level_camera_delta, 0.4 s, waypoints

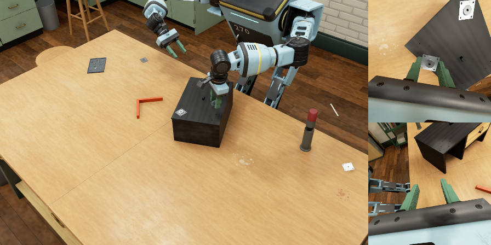R -83 1024 1666, 58 57 -58, -74 7 -67, 50. L 71 1001 1235, -9 99 9, -34 -11 94, 36. Base. Camera 1210, -4 67 74, 100 6 0

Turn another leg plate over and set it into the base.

R432526572525503521500 L495532483490505490490
